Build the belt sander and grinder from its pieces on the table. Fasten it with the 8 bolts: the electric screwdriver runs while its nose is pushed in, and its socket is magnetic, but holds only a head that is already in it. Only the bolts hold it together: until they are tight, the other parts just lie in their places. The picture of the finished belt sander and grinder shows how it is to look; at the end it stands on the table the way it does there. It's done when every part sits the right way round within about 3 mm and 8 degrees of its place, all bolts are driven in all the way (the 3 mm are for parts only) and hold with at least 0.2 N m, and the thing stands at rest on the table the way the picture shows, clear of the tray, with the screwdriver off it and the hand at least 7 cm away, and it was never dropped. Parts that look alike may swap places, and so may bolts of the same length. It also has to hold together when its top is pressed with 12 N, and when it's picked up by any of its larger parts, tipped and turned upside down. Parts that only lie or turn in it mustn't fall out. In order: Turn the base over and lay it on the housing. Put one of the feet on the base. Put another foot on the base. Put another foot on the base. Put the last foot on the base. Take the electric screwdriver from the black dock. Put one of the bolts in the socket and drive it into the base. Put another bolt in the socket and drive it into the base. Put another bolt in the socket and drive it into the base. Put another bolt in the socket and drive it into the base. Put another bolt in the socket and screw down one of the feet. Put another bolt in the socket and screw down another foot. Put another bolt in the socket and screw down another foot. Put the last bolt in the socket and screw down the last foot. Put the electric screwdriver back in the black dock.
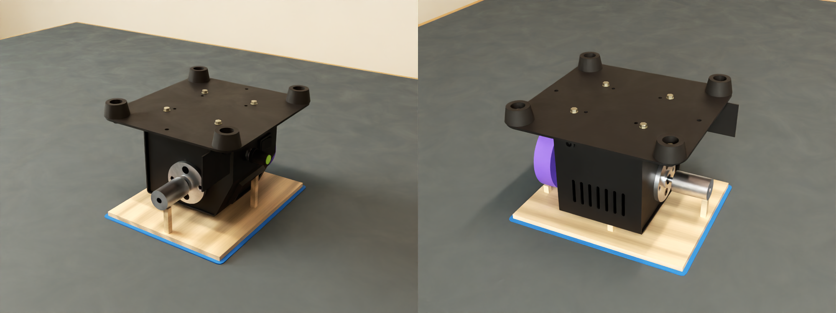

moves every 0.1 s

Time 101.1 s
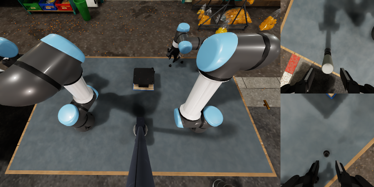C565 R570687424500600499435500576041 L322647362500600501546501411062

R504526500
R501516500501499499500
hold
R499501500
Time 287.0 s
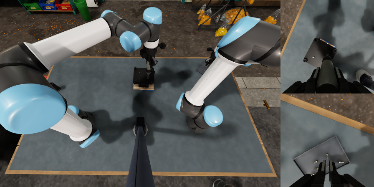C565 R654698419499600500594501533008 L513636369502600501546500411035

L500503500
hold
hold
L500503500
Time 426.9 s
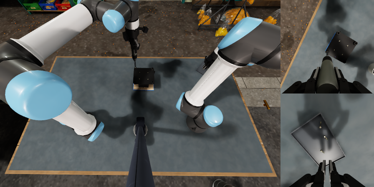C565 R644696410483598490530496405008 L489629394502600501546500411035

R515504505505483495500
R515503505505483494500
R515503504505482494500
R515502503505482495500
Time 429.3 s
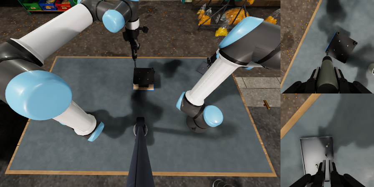C565 R656698413500600499571500429008 L489629394501600501546500411035

hold
L500500500
L501502499
L501503499
L500503500
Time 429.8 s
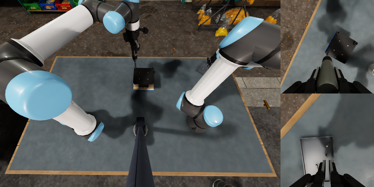C565 R656698413500600499571500429008 L489630393501600501546500411035

L500503500
L500502500
L500501500
L500501499
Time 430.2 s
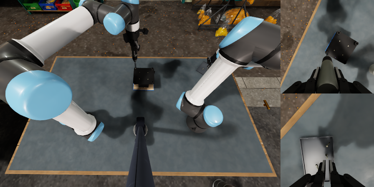C565 R656698413500600499571500429008 L489632393501600501546500411035

L500501499
hold
hold
hold
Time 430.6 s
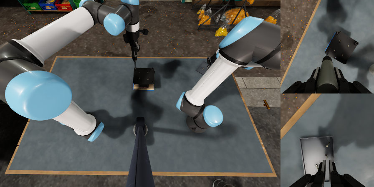C565 R656698413500600499571500429008 L489632393501600501546500411035

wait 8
L499500500
L499501500
L500502501
L500501501
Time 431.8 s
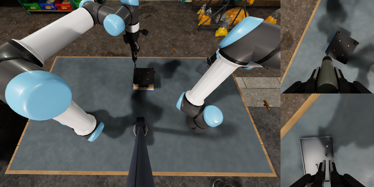C565 R656698413500600499571500429008 L489633393501600501546500411035

L500501501
hold
L500500501
L500500501
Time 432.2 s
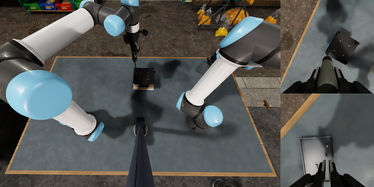C565 R656698413500600499571500429008 L489634394501600501546500411035

L499500500
hold
L500499498
L501499498
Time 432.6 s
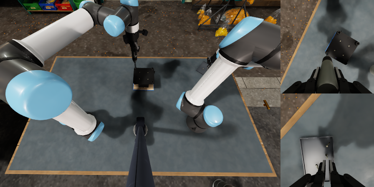C565 R656698413500600499571500429008 L489634393502600501546500411035

L502499498
L502499500
hold
L500499501
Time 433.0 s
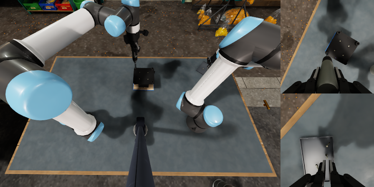C565 R656698413500600499571500429008 L489634393501600501546500411035

hold
L499500500
hold
hold
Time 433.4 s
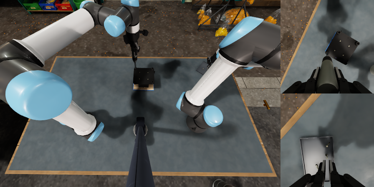C565 R656698413500600499571500429008 L489634393501600501546500411035

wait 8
L500500500
L500501500
L500503500
hold
hold
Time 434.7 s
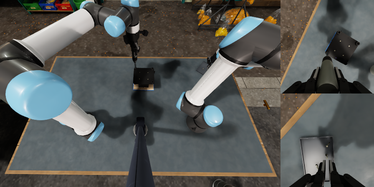C565 R656698413500600499571500429008 L489634393501600501546500411035

L500502500
L500503500
hold
L500503500
hold
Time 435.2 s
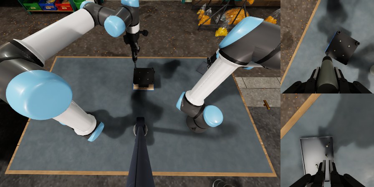C565 R656698413500600499571500429008 L489634393501600501546500411035

L500503500
hold
hold
L500504500
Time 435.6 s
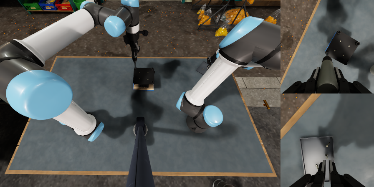C565 R656698413500600499571500429008 L489635394501600501546500411035

hold
hold
hold
hold
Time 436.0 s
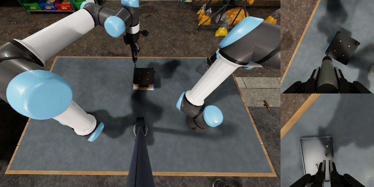C565 R656698413500600499571500429008 L489635394501600501546500411035

hold
hold
hold
hold
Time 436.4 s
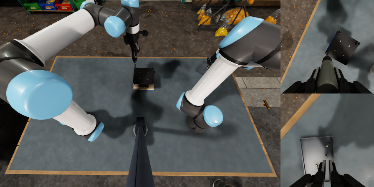C565 R656698413500600499571500429008 L489635394501600501546500411035

L500503499
hold
L500503500
hold
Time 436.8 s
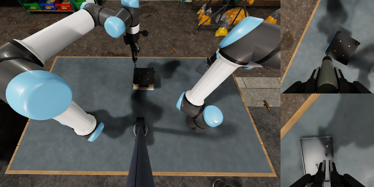C565 R656698413500600499571500429008 L489635393501600501546500411035

L500504500
hold
hold
hold
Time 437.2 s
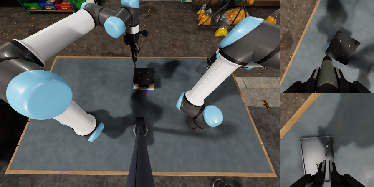C565 R656698413500600499571500429008 L489635393501600501546500411035

hold
hold
hold
hold
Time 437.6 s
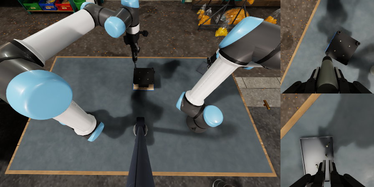C565 R656698413500600499571500429008 L489635393501600501546500411035

hold
L500504500
hold
hold
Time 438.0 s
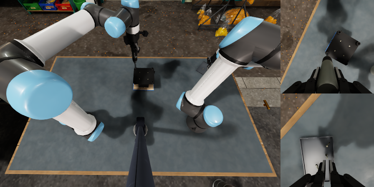C565 R656698413500600499571500429008 L489636394501600501546500411035

hold
hold
hold
hold
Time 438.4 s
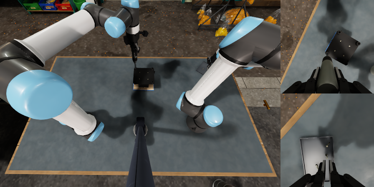C565 R656698413500600499571500429008 L489636394501600501546500411035

hold
hold
hold
hold
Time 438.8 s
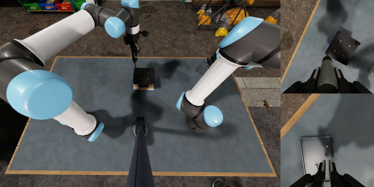C565 R656698413500600499571500429008 L489636394501600501546500411035

L500504500
hold
hold
hold
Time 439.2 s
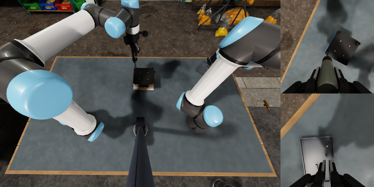C565 R656698413500600499571500429008 L489636394501600501546500411035

hold
hold
hold
hold
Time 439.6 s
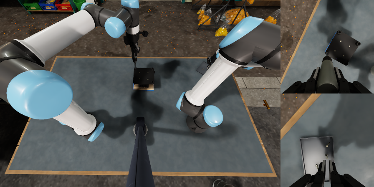C565 R656698413500600499571500429008 L489636394501600501547500412035

hold
hold
hold
hold
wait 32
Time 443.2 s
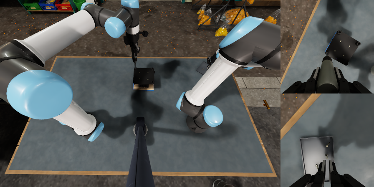C565 R656698413500600499571500429008 L489636394501600501546500411035

hold
R500501500
R500503500
R500505501
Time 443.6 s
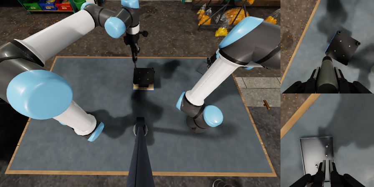C565 R656699413500600499571500429008 L489636394501600501546500411035

R500506501
R499506500501500500500
R499505500
R500504500 L500504499
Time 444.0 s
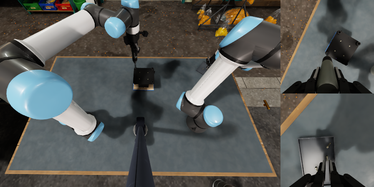C565 R656701413500600500571500429008 L489636394501600501546500411035

R500504501
R500505500
R500504500 L500503500
R500502500
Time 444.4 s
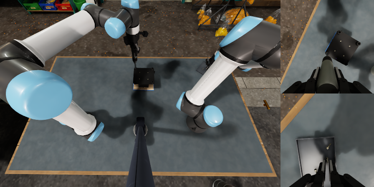C565 R656703414500600500571500429008 L489636393501600501546500411035

R499501500
R499501499
R500501500
R500501500
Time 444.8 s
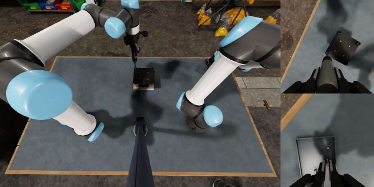C565 R656703413500600500571500429008 L489636393501600501546500411035

R500502500
hold
R500502500
hold
R500500500 L500499500
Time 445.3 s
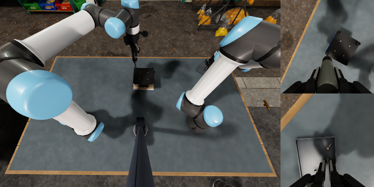C565 R656704414500600500571500429008 L489636393501600501546500411035

hold
hold
hold
hold
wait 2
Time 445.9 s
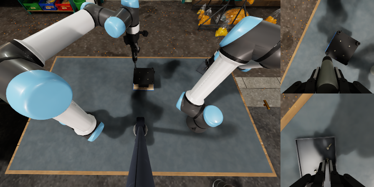C565 R656704413500600500571500429008 L489635393501600501546500411035

R500500500500500500495 L500501500
L500498500
R500500500500500500494 L500496500
L500493500
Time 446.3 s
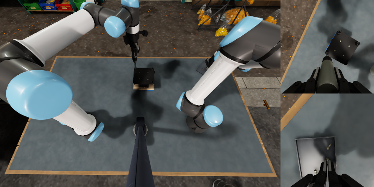C565 R656704413500600500571500429002 L489635393501600501546500411035

L500491500
L500491500
L500492500
hold
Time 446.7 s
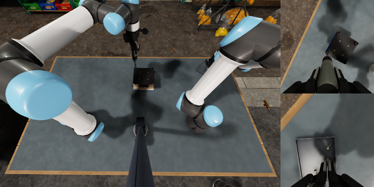C565 R656704413500600500571500429002 L489632393502600501546500411035

hold
L500499500
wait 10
R500495500 L500496500
R500488500 L500491500
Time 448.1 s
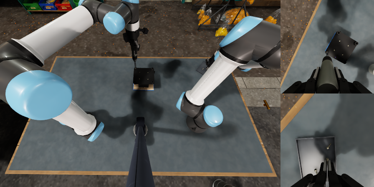C565 R656702413500600500571500429002 L489631393501600500546500411035

R497482499499503501500 L501487501
R492480497497509503500 L501487501500499500500
R489484496496513504500 L503490500500496500500
R486492495495516505500 L507491499500493500500
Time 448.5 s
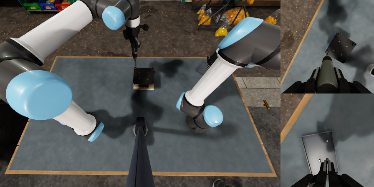C565 R652695412496600496560500420002 L490626394502600501550500413035

R485497495494517506500 L510492499500492500500
R484498496495517506500 L510494499500492500500
R484498496495517506500 L511496500500491500500
R484499496495517506500 L513498500500490500500
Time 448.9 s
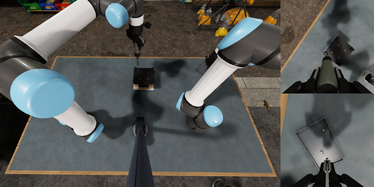C565 R645694410486599491537497407002 L495624393501600501561500421035

R484499496494517506500 L514499499500489500500
R484498496494516505500 L513500498500490500500
R484497496494516505500 L512500499500490500500
R484498496494516505500 L512500499500490499500
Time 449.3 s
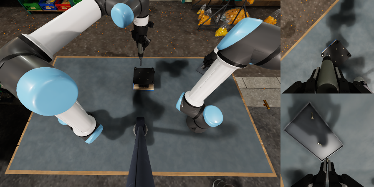C565 R638693408476596487513490401002 L501624393501600501573500432035

R484498496493516505500 L512501499500490499500
R484498496492516505500 L512501499500490500500
R484498496492516505500 L513501499500489500500
R484498496492516504500 L513500499500489500500
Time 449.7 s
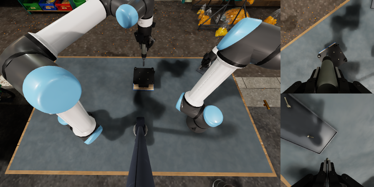C565 R632693407467593484493480402002 L505625392501600501582500442035

R484498496491515504500 L512500499500490500500
R483498496490515504500 L512500500500490500500
R483498496490516504500 L512500499500490499500
R484497496491515504500 L512501499500490499500
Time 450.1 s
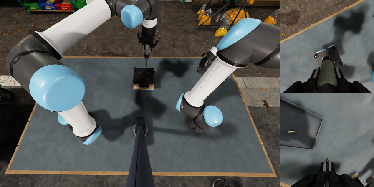C565 R624692405457588480469465412002 L511626392501600501591499458035

R485497496490515504500 L512500499500489500500
R485497496489515503500 L512500499500490500500
R485498496489514503500 L513499499500490500500
R485499496489514503500 L513499500500490500500
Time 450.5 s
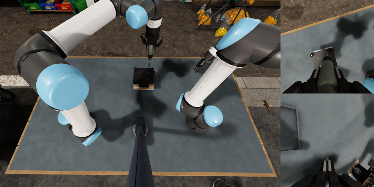C565 R617691403449583477453450427002 L517626391501600500596500472035

R486499496488514503500 L512500499500490500500
R485497496488514503500 L511501499500489500500
R485496496488513503500 L511501499500489500500
R484497496487513503500 L512499499500490499500
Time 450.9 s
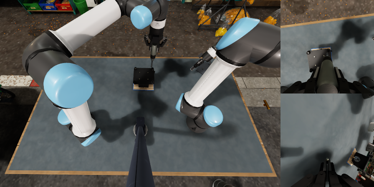C565 R611689401440576474442437448002 L522627391500600500599500488035

R485498496487512503500 L512499499500490499500
R484499496487512502500 L512500499500490500500
R484498496486512502500 L512501499500490500500
R484497496486512502500 L512500499500490500500
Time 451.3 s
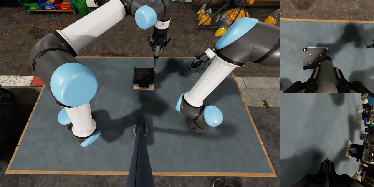C565 R604689400433568470437427474002 L527627391501600500600499504035

R485496496486511502500 L512500498500489500500
R485496496485511502500 L512499498500489500500
R484497496485511502500 L512500499500490500500
R483497496485510502500 L512501499500490500500
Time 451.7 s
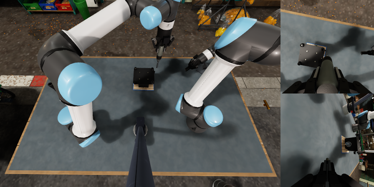C565 R597687398427560468436423502002 L532628390500600500598500520035

R483497496485510502500 L513500499500490500500
R485497496485510501500 L512500499500490500500
R485498496484509501500 L512501499500490500500
R484498496484509501500 L513500499500489499500
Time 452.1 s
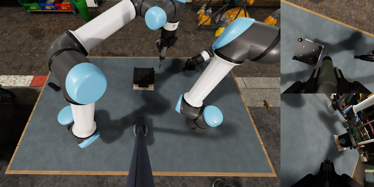C565 R590686396421551465439426528002 L538628390500600500594500535035

R484498496484509501500 L513500499500489500500
R484498495483508501500 L513500499500490500500
R484498495483507502500 L513500499500490500500
R485498496483507501500 L513500500500490500500
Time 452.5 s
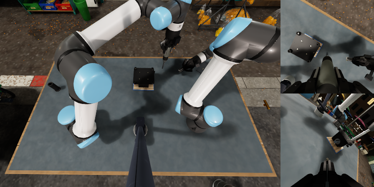C565 R583685394416541463445435553002 L544629389500600500587500549035

R486498496483507501500 L512500500500490500500
R486498496483507501500 L512499499500489499500
R485498496483506501500 L512500499500489500500
R485497496483505500500 L512500499501490500500
